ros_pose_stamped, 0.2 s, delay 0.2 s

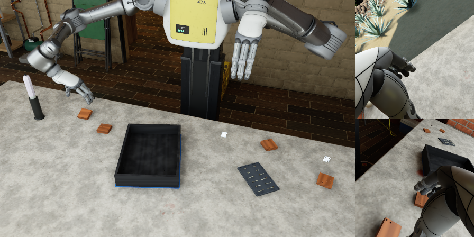R 461 -428 136, -23 0 -97, 2 100 -1, 104, tips 9 -10 133, 25 112 135, 6 113 135, -11 113 131. L 611 284 472, 0 0 -100, -100 0 0, 104, tips 9 10 133, 25 -112 135, 6 -113 135, -11 -113 131. Base. Camera 1424 364 863, -76 -26 -59, -32 95 0
right_pose: {position: {x: 0.4614, y: -0.4280, z: 0.1356}, orientation: {x: -0.009, y: -0.993, z: 0.003, w: 0.116}}
right_gripper: {position: 0.1037}
right_thumb: {thumb_x: 0.0088, thumb_y: -0.0100, thumb_z: 0.1331}
right_index: {index_x: 0.0248, index_y: 0.1123, index_z: 0.1349}
right_middle: {middle_x: 0.0065, middle_y: 0.1128, middle_z: 0.1353}
right_ring: {ring_x: -0.0113, ring_y: 0.1132, ring_z: 0.1313}
left_pose: {position: {x: 0.6114, y: 0.2836, z: 0.4721}, orientation: {x: -0.708, y: 0.706, z: 0.001, w: 0.000}}
left_gripper: {position: 0.1037}
left_thumb: {thumb_x: 0.0088, thumb_y: 0.0099, thumb_z: 0.1331}
left_index: {index_x: 0.0249, index_y: -0.1125, index_z: 0.1348}
left_middle: {middle_x: 0.0065, middle_y: -0.1126, middle_z: 0.1353}
left_ring: {ring_x: -0.0114, ring_y: -0.1132, ring_z: 0.1313}
base: {forward: 0.0000, left: 0.0000, turn_left: 0.000}

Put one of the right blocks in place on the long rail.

right_pose: {position: {x: 0.4357, y: -0.4404, z: 0.1352}, orientation: {x: 0.013, y: -0.987, z: 0.006, w: 0.159}}
right_thumb: {thumb_x: 0.0088, thumb_y: -0.0099, thumb_z: 0.1331}
right_index: {index_x: 0.0249, index_y: 0.1122, index_z: 0.1349}
right_middle: {middle_x: 0.0065, middle_y: 0.1127, middle_z: 0.1354}
right_ring: {ring_x: -0.0114, ring_y: 0.1131, ring_z: 0.1314}
left_pose: {position: {x: 0.6117, y: 0.2836, z: 0.4720}, orientation: {x: -0.708, y: 0.706, z: 0.001, w: 0.000}}
